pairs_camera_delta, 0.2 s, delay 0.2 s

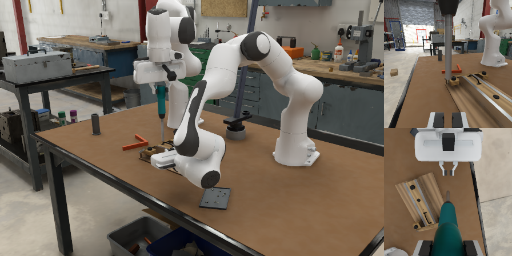R -116 -143 1408, 1 95 32, -86 17 -47, 35. L -81 87 1427, -50 -28 82, 87 -17 47, 9. Camera 686, -1 -95 -33

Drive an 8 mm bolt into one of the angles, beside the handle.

R: position x=-1 y=-5 z=+18 grip=-34 | L: position x=+12 y=+4 z=-10 rotation rx=-4.7 ry=-0.2 rz=-4.3 grip=+1
